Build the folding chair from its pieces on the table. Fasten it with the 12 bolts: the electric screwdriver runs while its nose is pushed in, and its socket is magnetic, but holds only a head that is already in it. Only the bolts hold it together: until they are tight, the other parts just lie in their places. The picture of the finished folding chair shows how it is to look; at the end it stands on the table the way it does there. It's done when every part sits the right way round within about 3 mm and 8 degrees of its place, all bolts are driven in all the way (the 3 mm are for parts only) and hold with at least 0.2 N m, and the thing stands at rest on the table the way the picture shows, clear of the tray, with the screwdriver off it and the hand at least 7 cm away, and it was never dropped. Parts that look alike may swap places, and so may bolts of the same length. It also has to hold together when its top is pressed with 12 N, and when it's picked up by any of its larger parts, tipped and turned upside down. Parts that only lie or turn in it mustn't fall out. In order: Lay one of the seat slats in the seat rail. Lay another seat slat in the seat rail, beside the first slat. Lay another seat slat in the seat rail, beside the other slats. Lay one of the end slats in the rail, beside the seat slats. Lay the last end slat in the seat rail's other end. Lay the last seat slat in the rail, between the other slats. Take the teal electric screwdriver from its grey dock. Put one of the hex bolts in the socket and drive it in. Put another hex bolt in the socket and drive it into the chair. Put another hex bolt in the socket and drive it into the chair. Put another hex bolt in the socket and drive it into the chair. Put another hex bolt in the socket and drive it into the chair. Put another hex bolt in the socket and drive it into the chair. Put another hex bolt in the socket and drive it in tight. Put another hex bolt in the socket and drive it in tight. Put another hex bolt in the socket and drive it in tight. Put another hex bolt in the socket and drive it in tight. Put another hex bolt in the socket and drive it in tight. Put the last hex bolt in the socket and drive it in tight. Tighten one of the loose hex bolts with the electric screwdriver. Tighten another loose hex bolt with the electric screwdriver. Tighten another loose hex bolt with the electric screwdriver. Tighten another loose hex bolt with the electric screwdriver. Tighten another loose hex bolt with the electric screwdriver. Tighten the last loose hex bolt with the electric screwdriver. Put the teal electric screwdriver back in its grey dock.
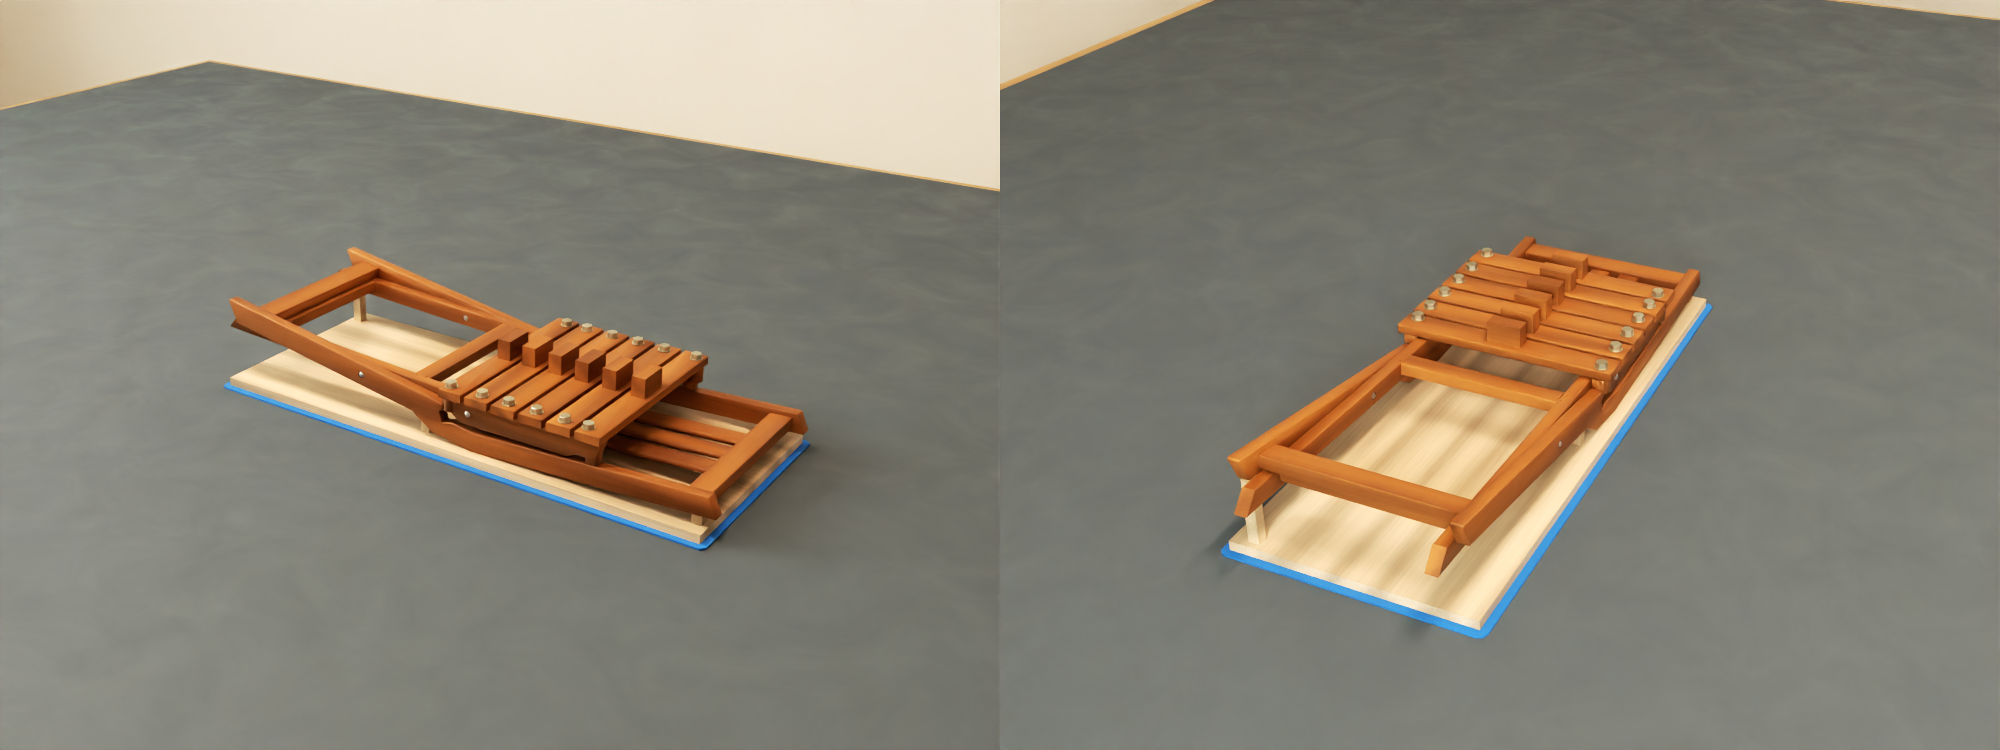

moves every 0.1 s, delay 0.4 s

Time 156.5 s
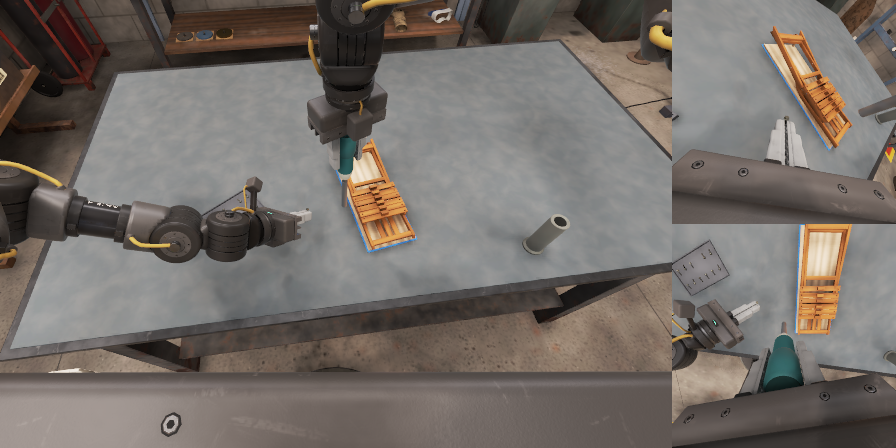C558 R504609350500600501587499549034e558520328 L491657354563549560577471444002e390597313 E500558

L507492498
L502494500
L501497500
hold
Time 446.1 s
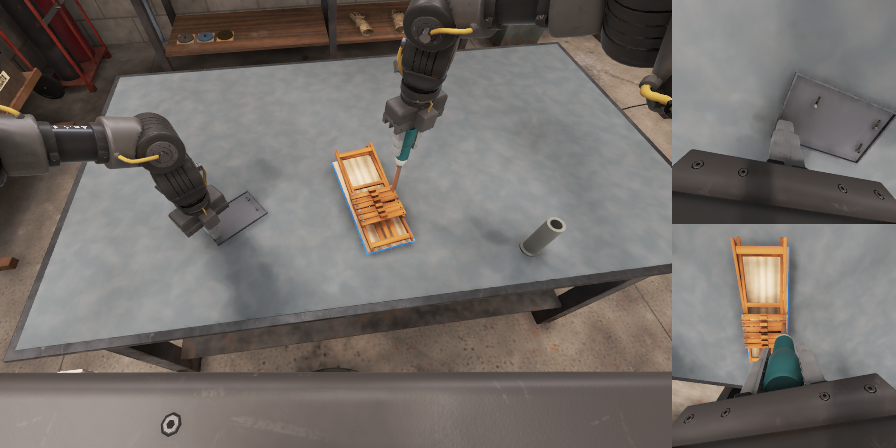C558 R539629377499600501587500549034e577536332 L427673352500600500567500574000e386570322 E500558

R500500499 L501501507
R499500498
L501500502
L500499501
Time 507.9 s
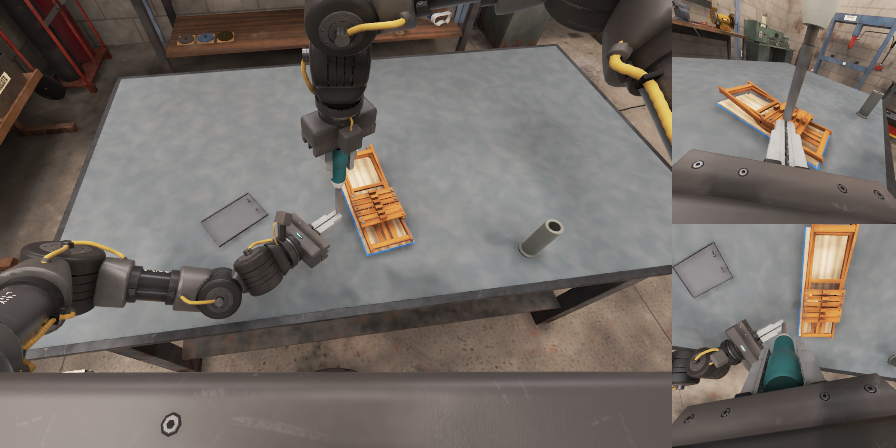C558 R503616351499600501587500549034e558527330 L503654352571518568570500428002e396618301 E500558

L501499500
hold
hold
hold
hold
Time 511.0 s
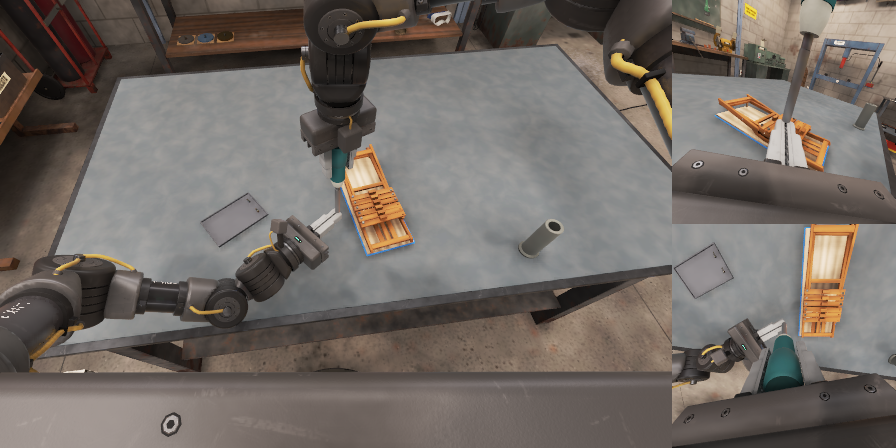C558 R503615351500600501587500549034e558526330 L503652352571503570570500429002e399622297 E500558

L501500499
hold
R500501499
hold
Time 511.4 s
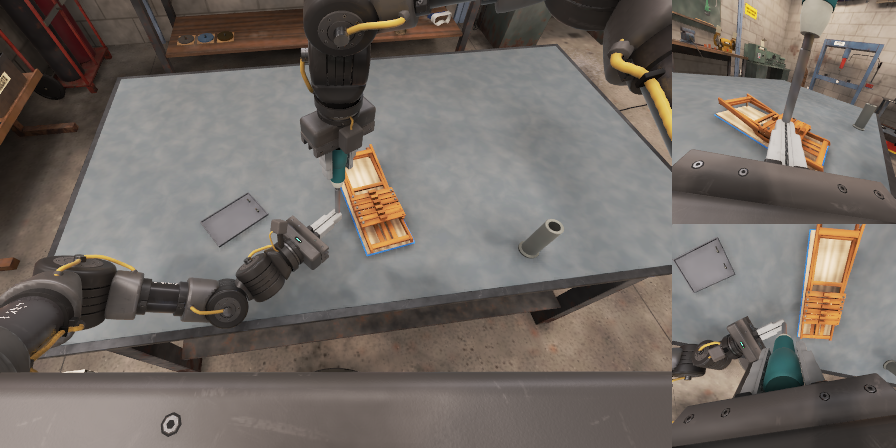C558 R503615351500600501584499555034e557526330 L503652352571503570570499429001e399622297 E500558

hold
hold
L500500500
hold
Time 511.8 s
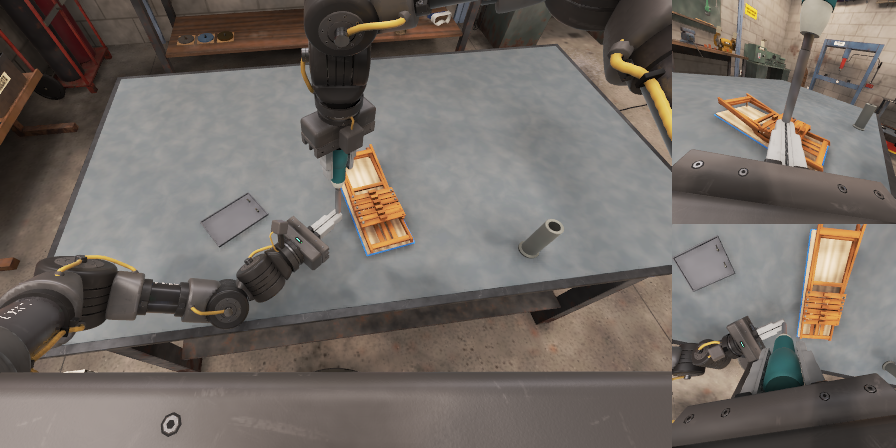C558 R503616351500600501583499555034e557526330 L504652352571503570570499429001e399623297 E500558

hold
R500500500
hold
hold
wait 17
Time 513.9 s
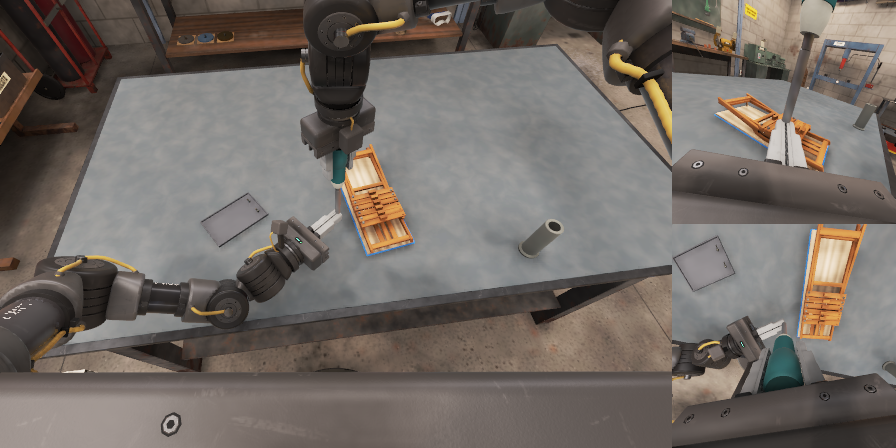C558 R503616351500600501583499555034e557526330 L504653352571503570570499429001e399623297 E500558

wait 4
L500499500500500500514
L500499500500500500509
hold
hold
L499500498e499497502
L495499493
L489499489500501501500
L481500486500501503500
L474501488500501510505
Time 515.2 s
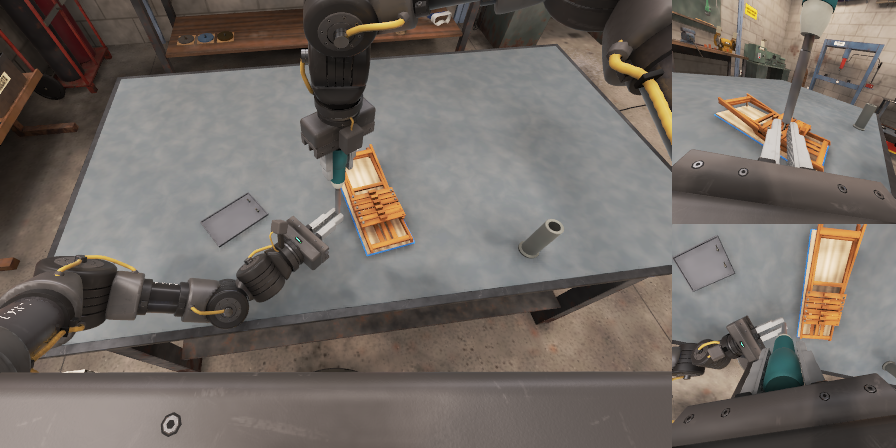C558 R503616351500600501583499555034e557526330 L503652352571503570570499429010e399622297 E500558

L470503494499501520500
L467504502499503528500
L468507507499506533497
L470509511498508534500e476447525
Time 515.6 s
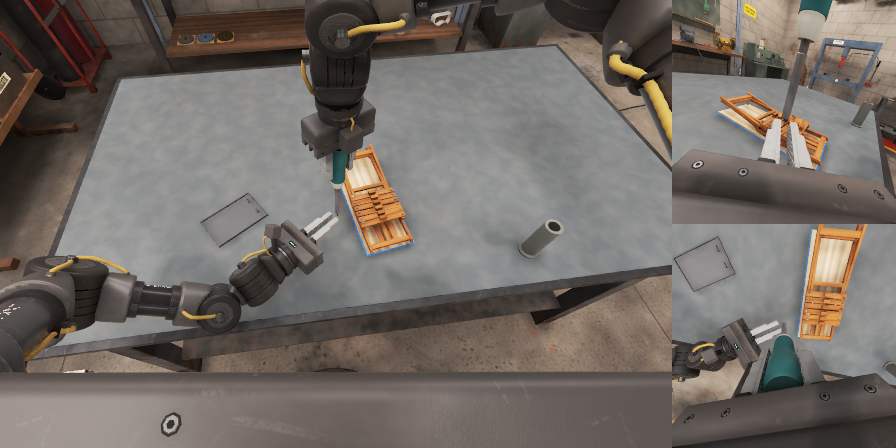C558 R503616351500600501583500555034e557526330 L498653348572505569570501428010e392620295 E500558

L470508513497510534500
R502498500 L469506515496511533500
R507497502 L469506516496513533500
R515497505500501500500 L471506517495515532500
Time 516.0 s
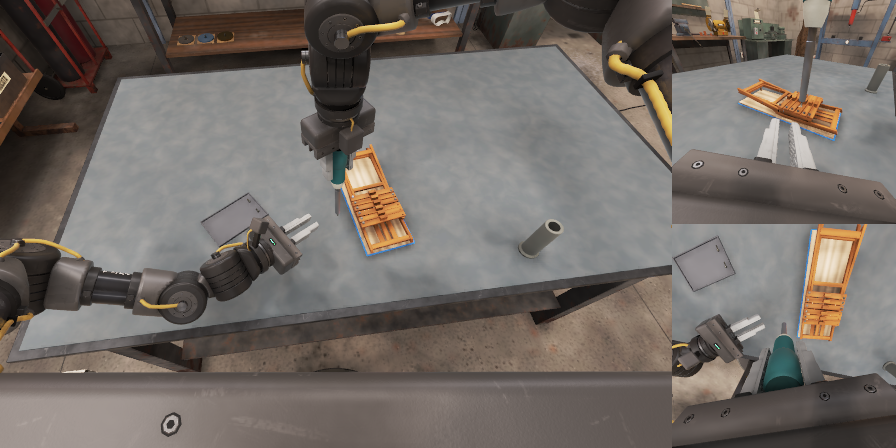C558 R503616351500600501583499555034e558526330 L486655349568532566561526425012e381604302 E500558

R526498510500502500500 L471507518494516532500e516443534
R537501515 L473507519492517531500
R548504519500502500500 L473508520491519530500
R552508521500502500500 L474509519489520528500
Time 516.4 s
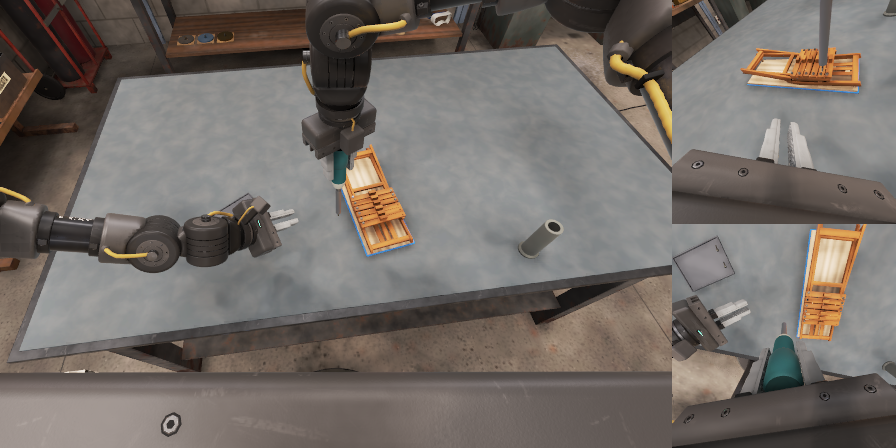C558 R504616352500600501584499555034e560526330 L475658355557562554532544416012e378582312 E500558

R552511521500502500500 L474510518488521527500
R547513520500502500500 L474511517487522526500
R542515518500502500500 L474513516486523524500
R533515513500502500500 L476515514486522522500
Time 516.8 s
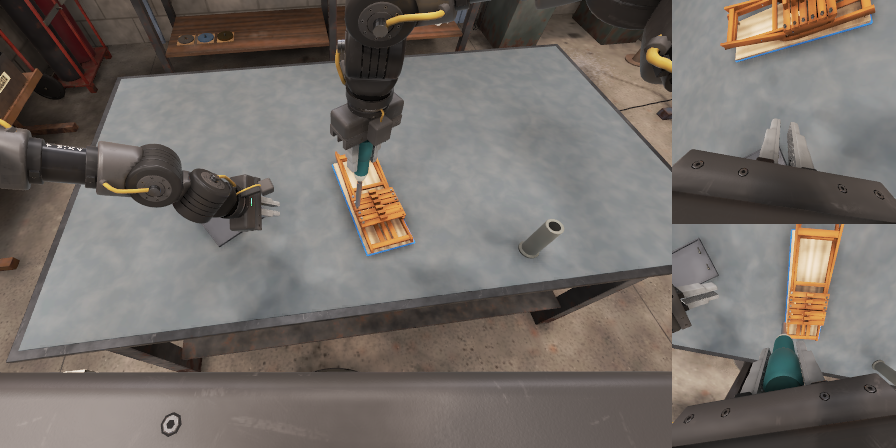C558 R519617357500600501585500553034e573527330 L464660362538585537494542410012e388564324 E500558

R523515509500502500500e513508500 L480518511486520518500
R513514505 L485518508489515513500
R506511503 L492516504494508507500
R500507502 L497512501498503503500
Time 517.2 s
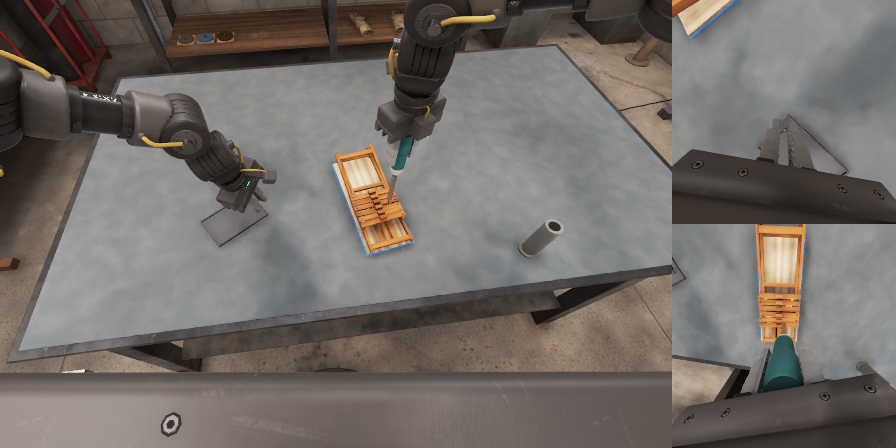C558 R537622365500600501586500551034e584531330 L454665369515598514456519412012e406558332 E500558

R499503501 L500507500
R499501500 L500504500
hold
R500499500
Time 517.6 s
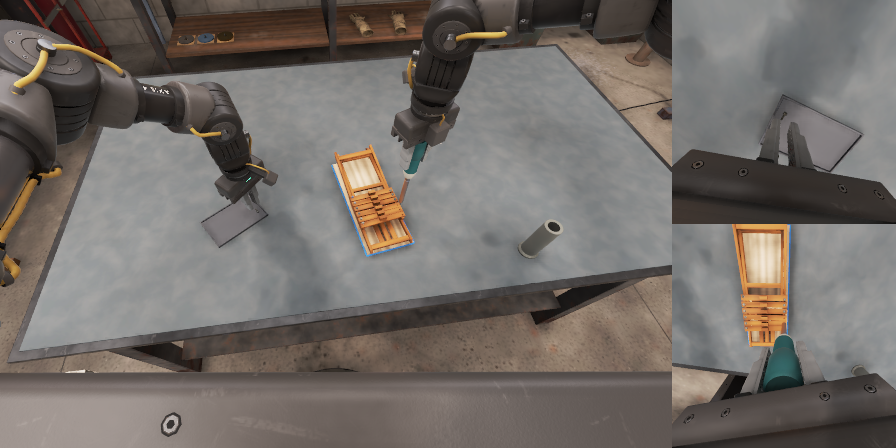C558 R542628367499600501587500549034e586534330 L448672372501600500440501420012e418562335 E500558

hold
hold
L500499500
hold
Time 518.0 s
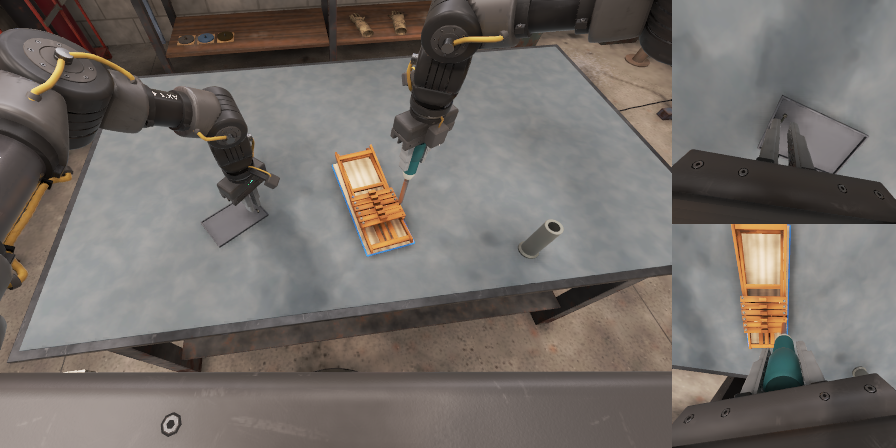C558 R542629367500600501587500549034e586535330 L449673372500600500439500420012e419563335 E500558

hold
hold
L500500500
hold
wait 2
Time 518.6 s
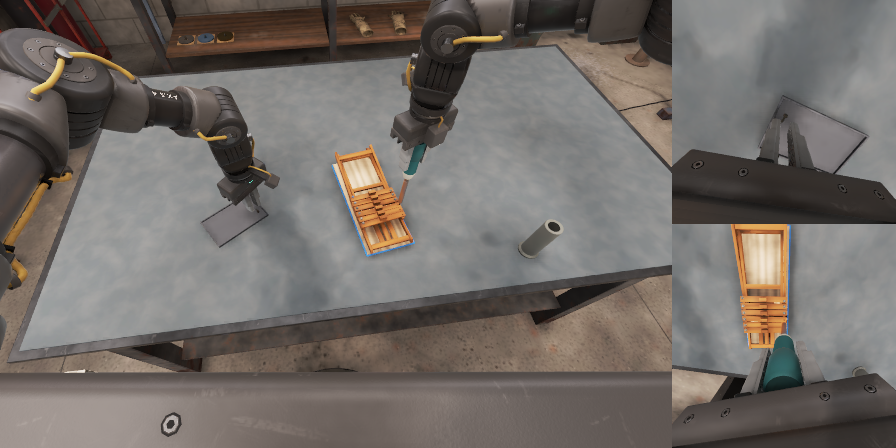C558 R542629367500600501587500549034e586535331 L449673372500600500439500420012e419562335 E500558

hold
hold
hold
hold
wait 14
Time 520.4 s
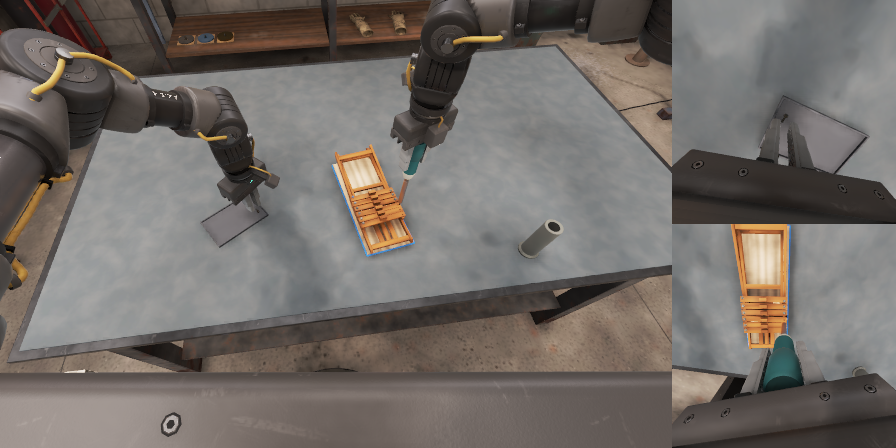C558 R542629367500600501587500549034e586535330 L449673372500600500439500420012e419563335 E500558

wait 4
R499500501 L502501499500500500488
R498502503 L505502497
R498503504 L507504496
R499503503 L508504496
R500502501 L506504497
R500501499 L504504498
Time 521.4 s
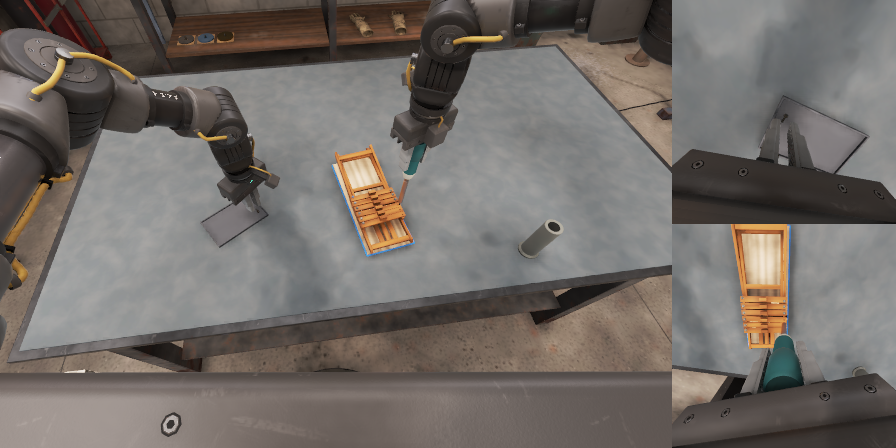C558 R542629367500600501587500549034e585535331 L449673372500600500439500420011e420563335 E500558

R500500499 L501504500
R500500499 L500503500
R499501500
L498502499
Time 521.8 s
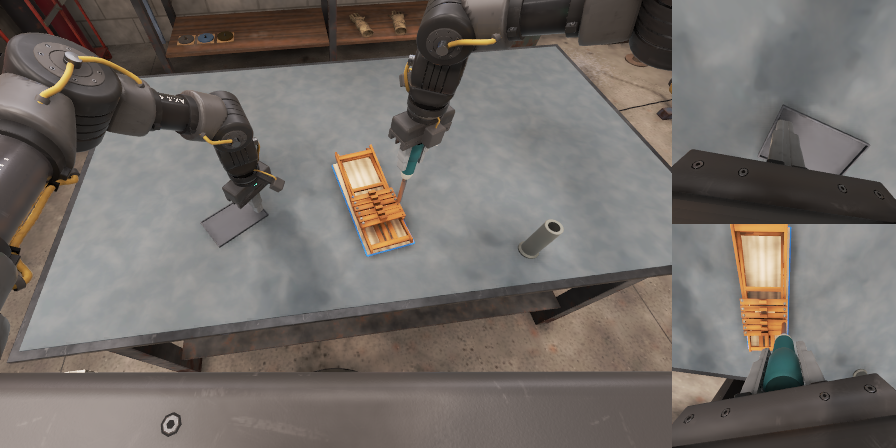C558 R542631369500600501587500549034e584536331 L452675371500600500439500420000e421564335 E500558

L497502498
R500500500 L494502496
R500501500 L492502495
L491503495
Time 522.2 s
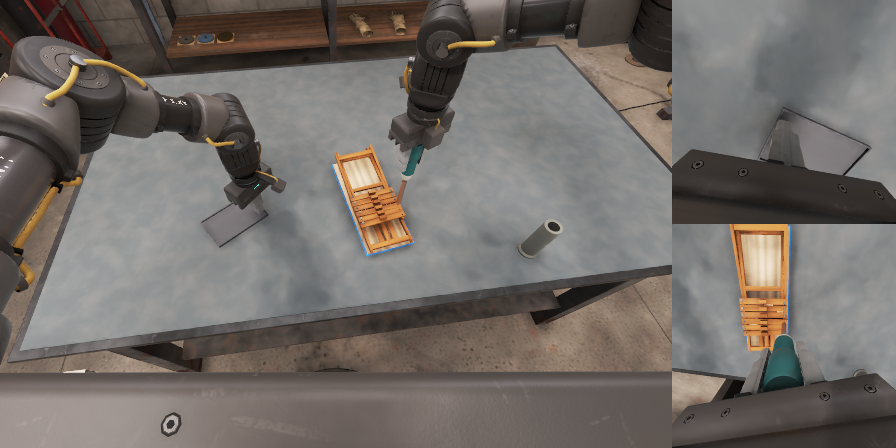C558 R541631369500600501587500549034e584536331 L452676371500600500439500420000e421565335 E500558

L492503496
R500502501 L492502497
R500502502 L494502497
L496502498
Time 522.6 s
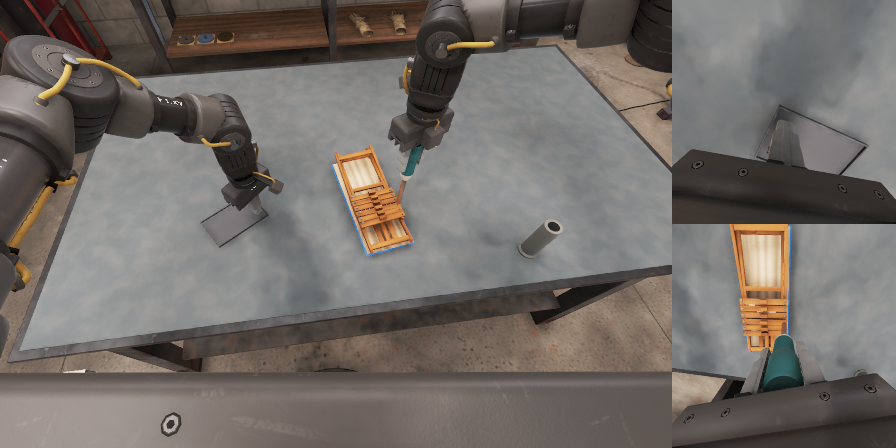C558 R541631369499600501587500549034e584537331 L450676370500600500439500420000e420564335 E500558

L498502499
L498501500
L498499501500500500514
L497496503500500500512
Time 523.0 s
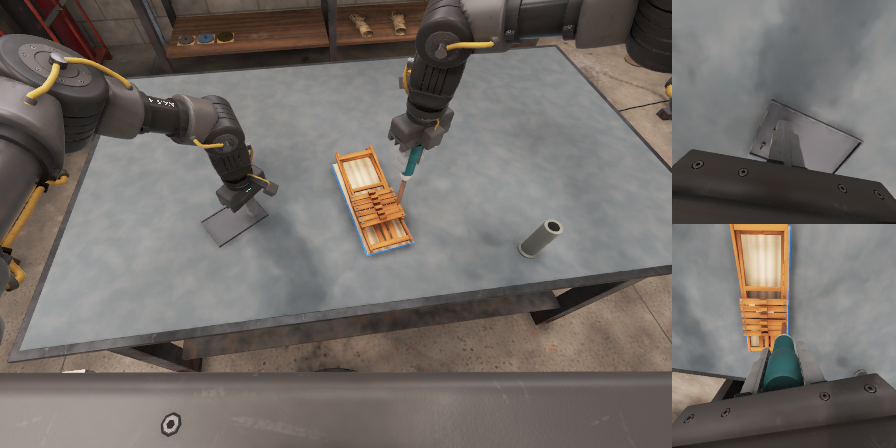C558 R541632369500600501587500549034e584537332 L447676369500600500439500420000e417564335 E500558

L496494506
L495494508
L496496507
L498498504
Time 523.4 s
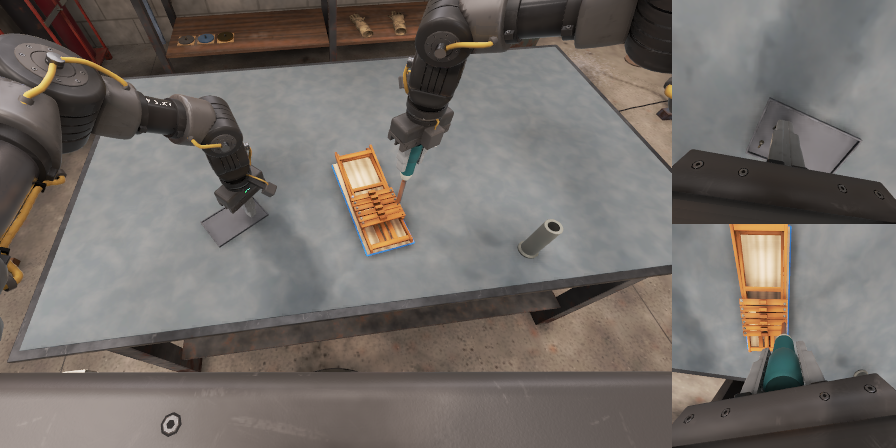C558 R541632369500600501587500549034e584537332 L447676369500600500439500420000e416563335 E500558

hold
hold
hold
hold
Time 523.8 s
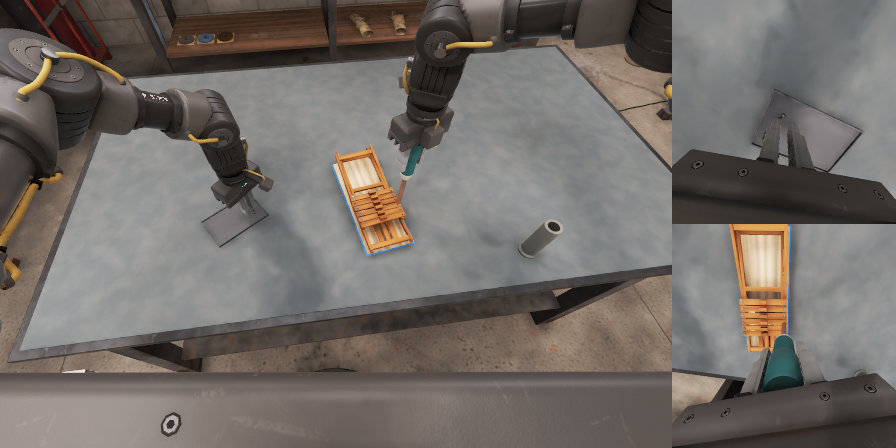C558 R541631369500600501587500549034e584537332 L445674371500600500439500420012e416562335 E500558

hold
hold
hold
hold
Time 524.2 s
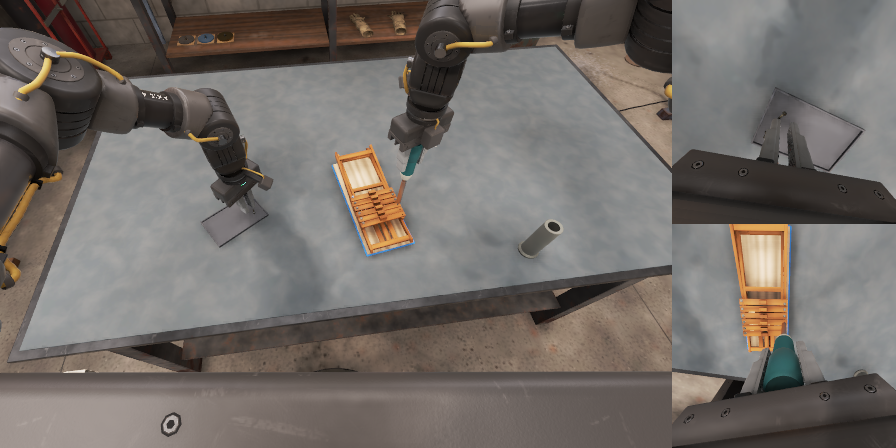C558 R541631369500600501587500549034e584537332 L445674371500600500439500420012e416562335 E500558

hold
hold
hold
hold
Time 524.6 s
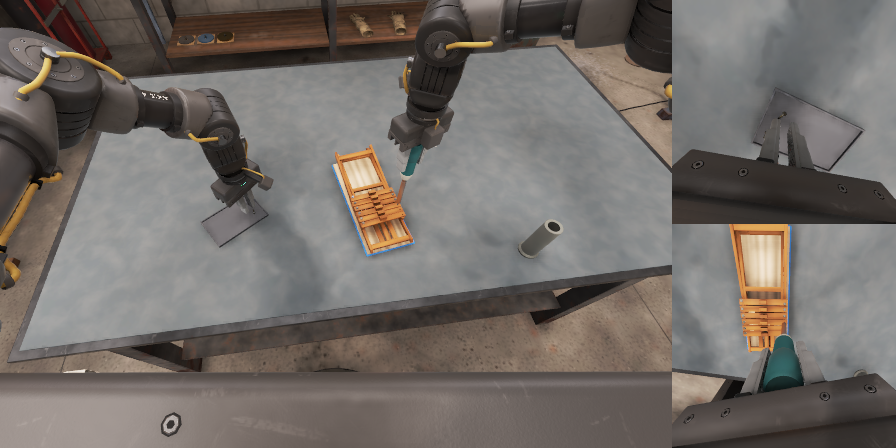C558 R541631369500600501587500549034e584537332 L445674371500600500439500420012e416562335 E500558

hold
hold
hold
hold
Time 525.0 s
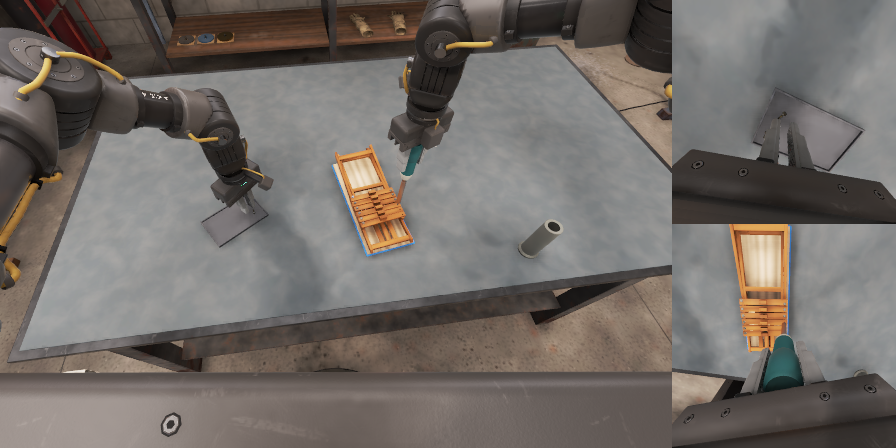C558 R541631369500600501587500549034e584537332 L445674371500600500439500420012e416562335 E500558

hold
hold
hold
hold
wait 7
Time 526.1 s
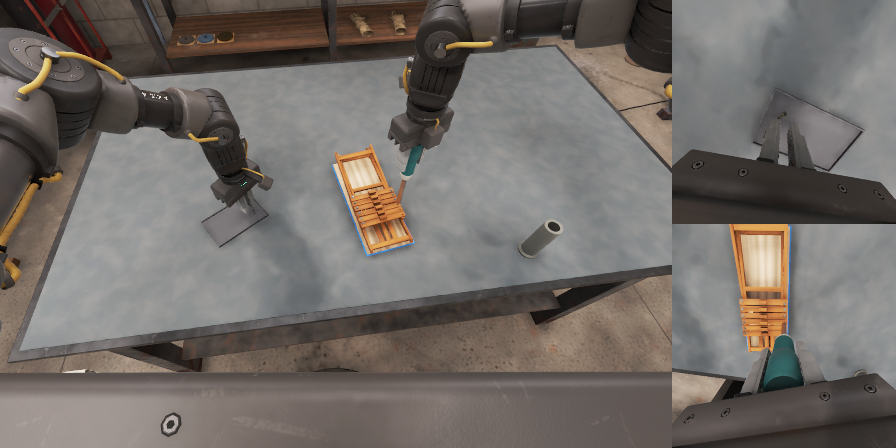C558 R541631369500600501587500549034e584537332 L445674371500600500439500420012e416562335 E500558

hold
hold
hold
hold
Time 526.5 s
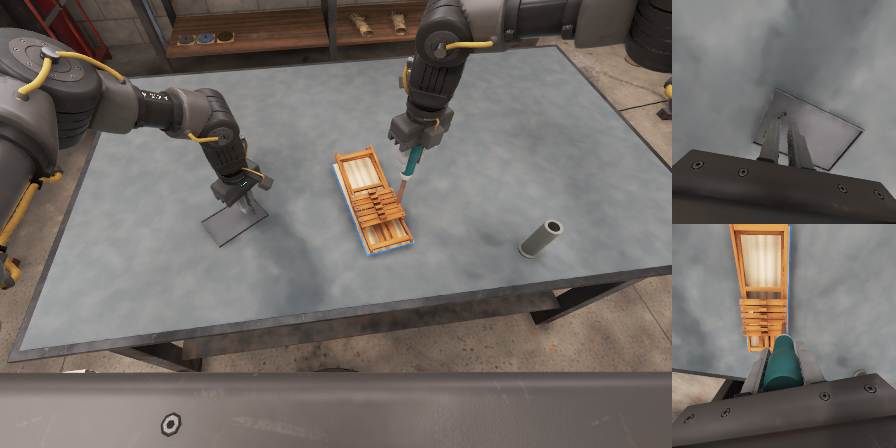C558 R541631369500600501587500549034e584537332 L445674371500600500439500420012e416562335 E500558

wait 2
R500501500 L500499500500498500500
R500499500 L500499501500493500500
R500498500 L501498501500484500500
R501497500 L501498500499473500500
L501497500500463500500
L500498501500456500500
R500499499 L501498500500452500500
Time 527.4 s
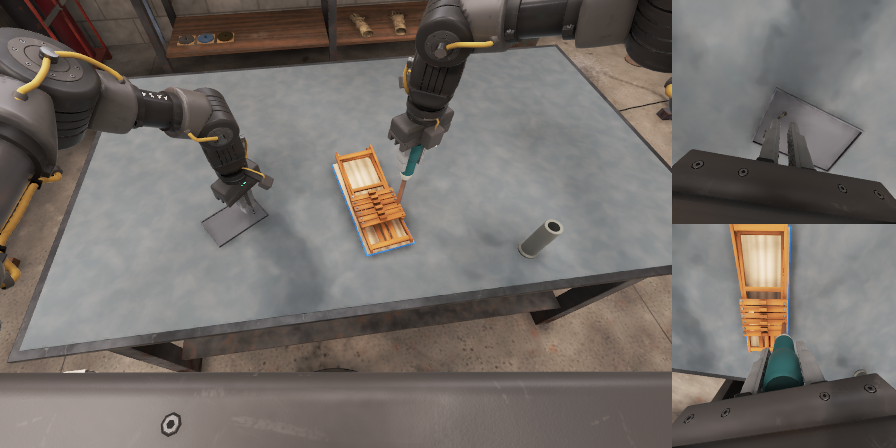C558 R541631369500600501587500549034e584536331 L445673371500600500444501417012e416562334 E500558

R500500500 L501499500500451500500
R500501500 L501498500500450500500
L500498500500451500500
R500500499 L500497500500451500500
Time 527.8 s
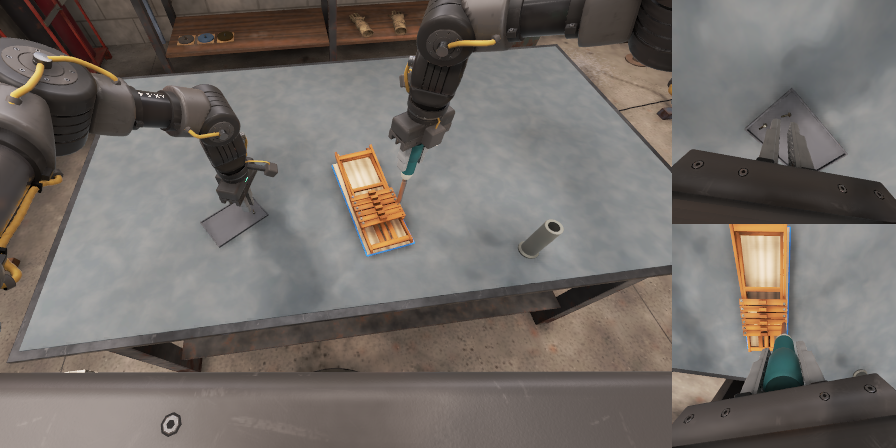C558 R542631369500600501587500549034e584536331 L446672372500600500492500400012e413566333 E500558

R500500499 L500498500500451500500
R500501499 L500499500500450500500
R500501500 L500499500500450500500
L501498500500450500500
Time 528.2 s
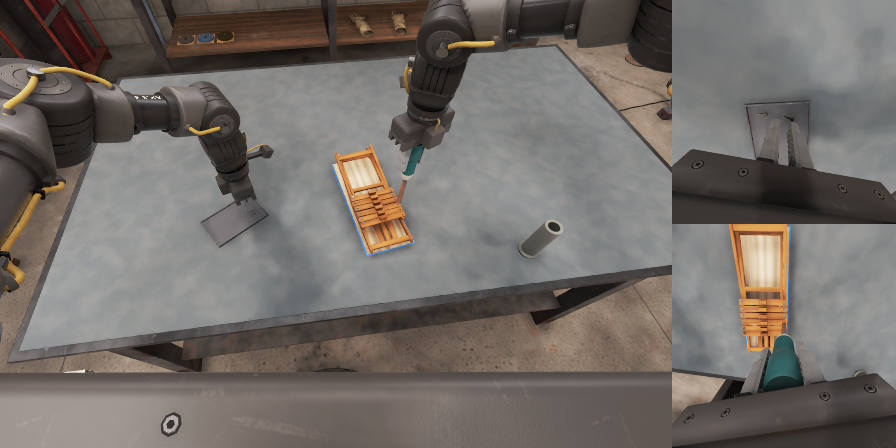C558 R542631369500600501587500549034e584536331 L446672372501600500555500417012e411570332 E500558

R499502501 L501498500500451500500
L500498500500451500500e500506499
L500498501500451500500
R499502500 L500498501500451500500
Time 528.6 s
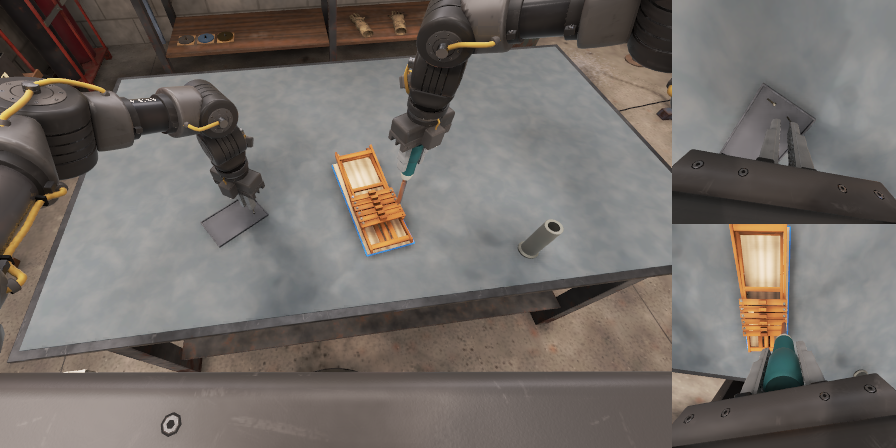C558 R542631369500600501587500549034e584537331 L446671372501600500595500469012e410574331 E500558

L501498501500451500500
L501498500499451500500
L501498501499451500500e502501501
L501498501500451500500
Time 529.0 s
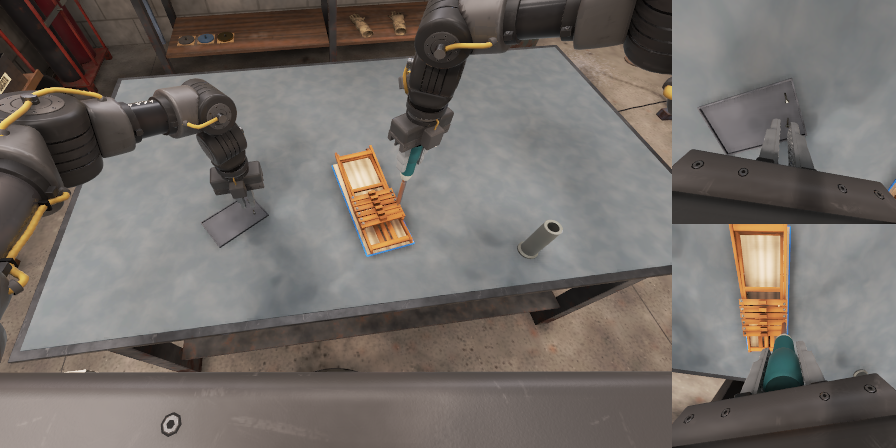C558 R542632369500600501587500549034e584537332 L446671372501600501594499534012e409578330 E500558

L501498501500451501500e501496502
L501499500500451500500
L501500501500450500500e503496502
L501501500500450500500
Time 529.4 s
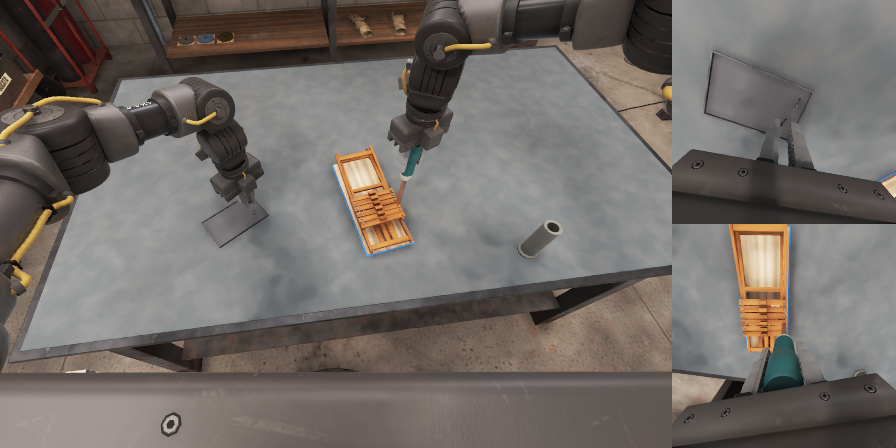C558 R541632369500600501587499549034e584537332 L446670372500600500553500585012e409579330 E500558

L501501501500450500500e503498501
L501503499500450500500
L500502500500451500500e501501500
L500503500500451500500e501502500
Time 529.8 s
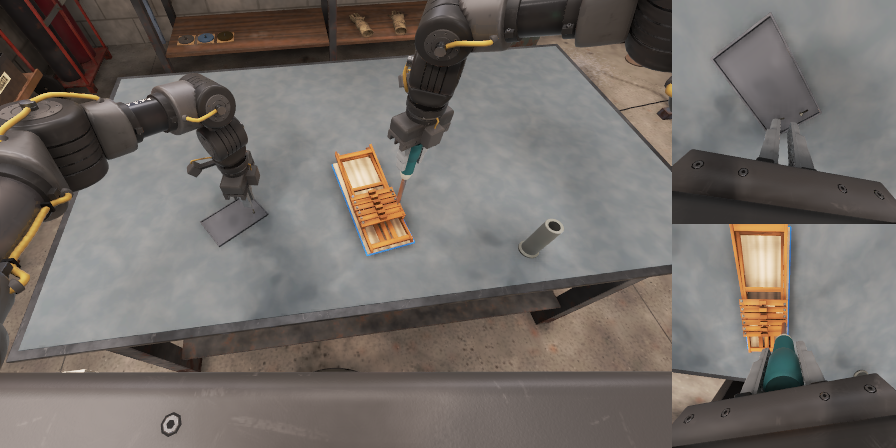C558 R541631369500600501587500549034e584537332 L446669372500600500489500599012e410578330 E500558

L500502500500451500500
L501502500500451500500e500502500
L501502500500451499500
L501502501500452500500
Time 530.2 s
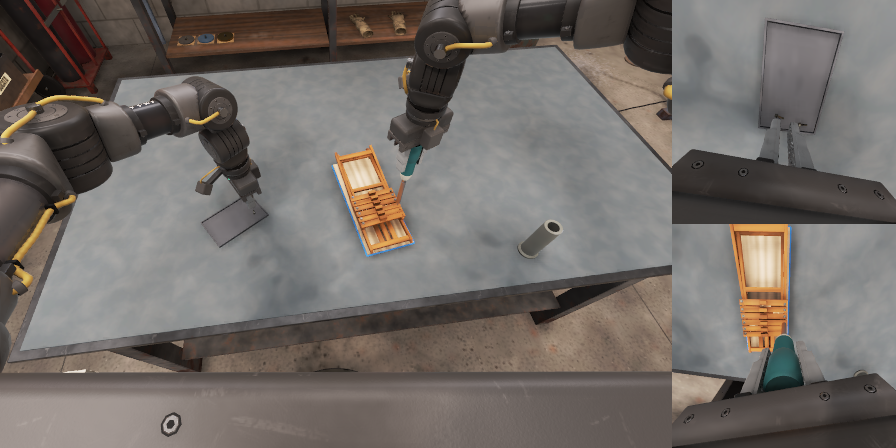C558 R541632369500600501587500549034e584537332 L447670372500600500430500571012e410579330 E500558

L500502500500454500500
L500502500500461500500e502506498
L500502500500470500500
L500503501500481500500
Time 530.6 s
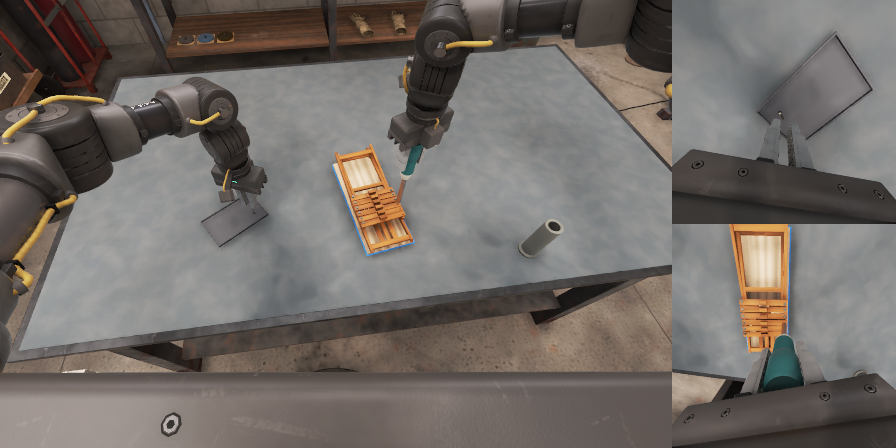C558 R541631369500600501587500549034e584536331 L447670372500600500401500513012e410581330 E500558

L501506500
L500506500
L500505500500500500500
hold
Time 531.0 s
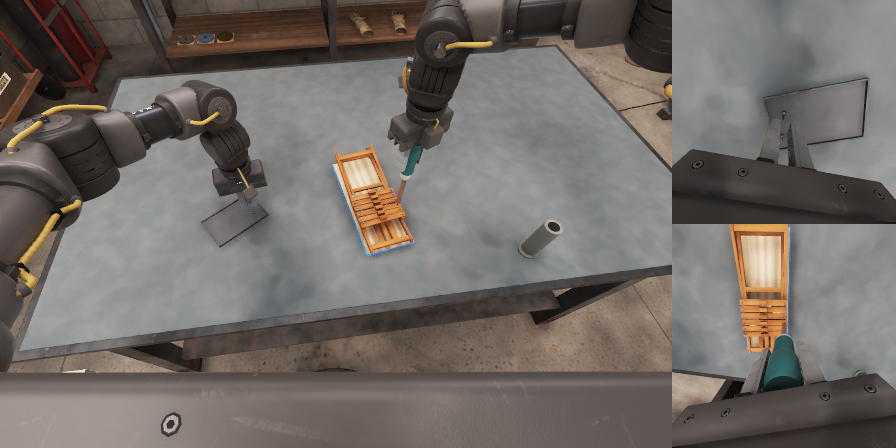C558 R541632369500600501587500549034e584537332 L447672372500600500405500468012e411583329 E500558

L500501500
hold
hold
hold
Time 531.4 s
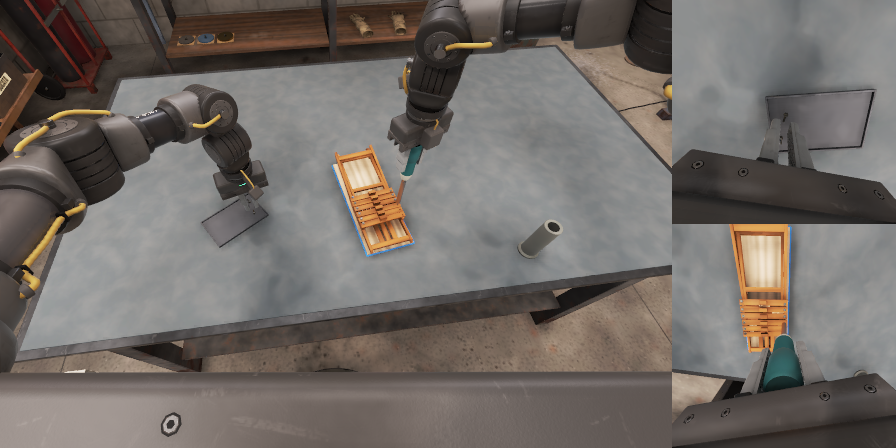C558 R541632369500600501587500549034e584537332 L447674372500600500408500460012e412585329 E500558

hold
hold
hold
hold
hold
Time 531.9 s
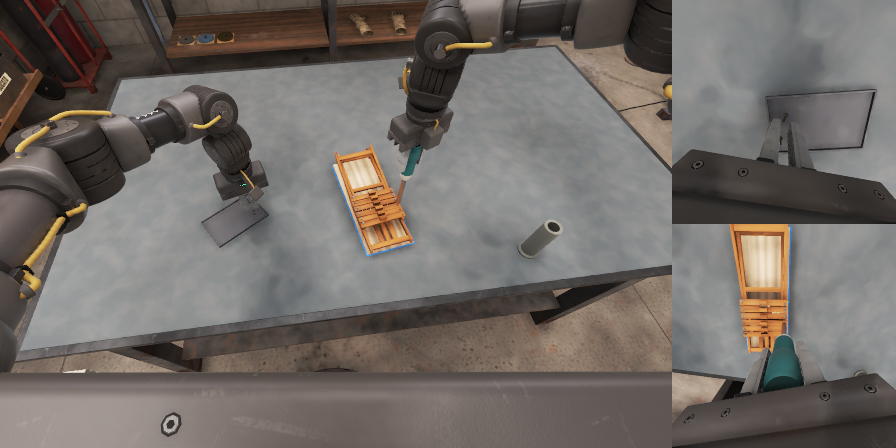C558 R541632369500600501587500549034e584537332 L447674372500600500408500460012e412585329 E500558

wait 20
R500501500 L500501500500496500500
R500499499 L499504500500489500500
R499497499 L498506499500484500500
R499496499 L498506500500483500500
R500494499 L498506500500486499500
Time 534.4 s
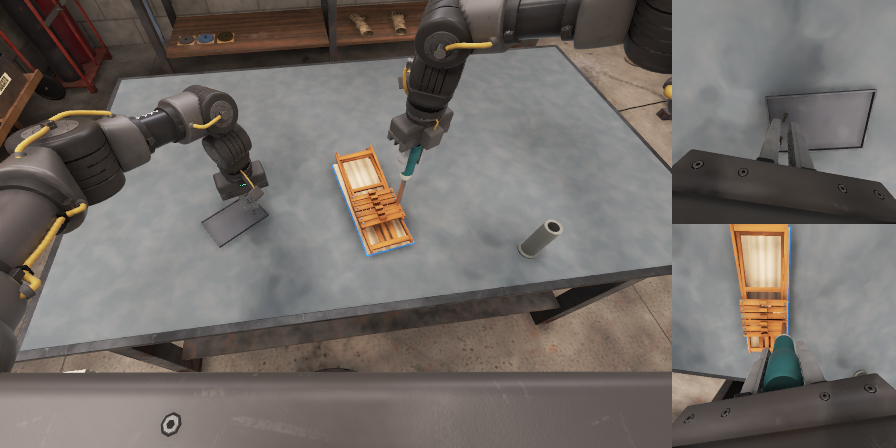C558 R541632369500600501587500549034e584537332 L447674372500600500409500459012e412585329 E500558

R503494496 L499507500500492500500
R504494495 L500506499500497500500
R503495496
L500501500
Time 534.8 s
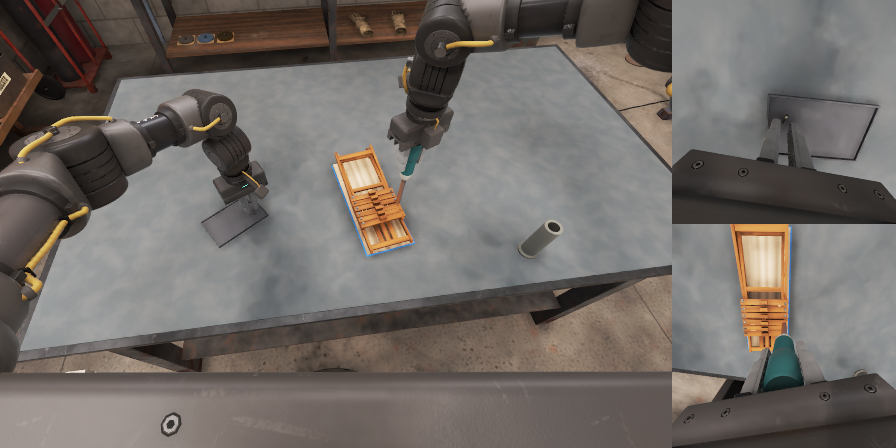C558 R541631368500600501587500549034e584536331 L446676372500600500419500441012e412587328 E500558

R500498499 L500501500
hold
hold
hold
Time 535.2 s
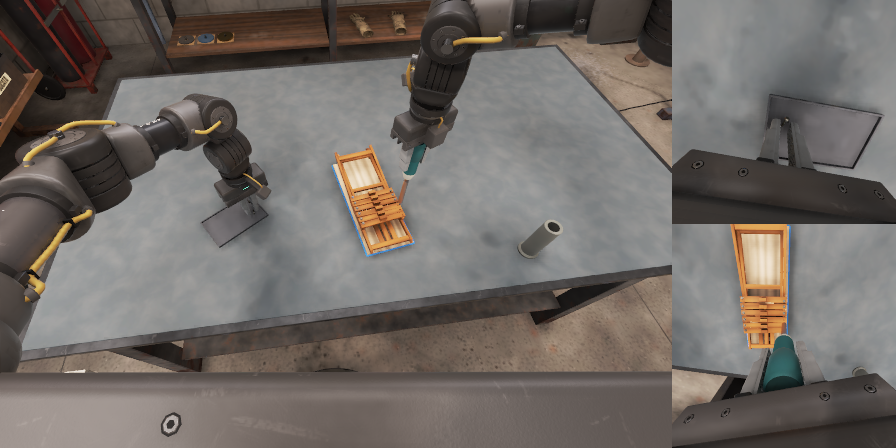C558 R542629367499600501587500549034e586535331 L446678372500600500421500439012e412588328 E500558

hold
hold
hold
hold
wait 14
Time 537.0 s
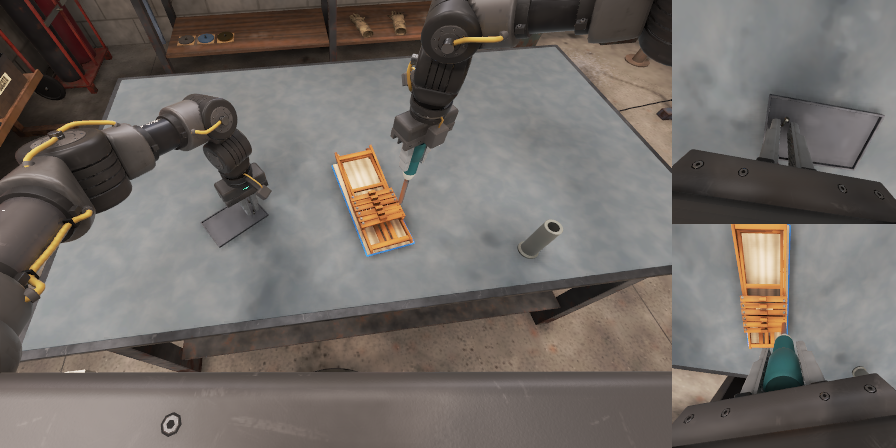C558 R542629367500600501587500549034e586535331 L446678372500600500421500439012e412588328 E500558

hold
R499501502
R498503504
R497504505
R498503504
R500502502
R500501500501501500500
